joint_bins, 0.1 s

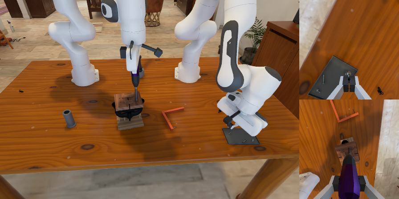R joints 1 0 39 120 0 59 -44, 476 -7 321, 1 0 -100, 99 -10 1, 32. L joints -7 25 -1 125 27 36 90, 598 417 81, -1 -26 -97, -86 -50 14, 2. Camera 1118 3 669, -78 6 -63, 7 100 1

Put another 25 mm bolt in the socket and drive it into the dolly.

128 128 128 128 128 128 128 75 122 125 134 128 138 139 116 0
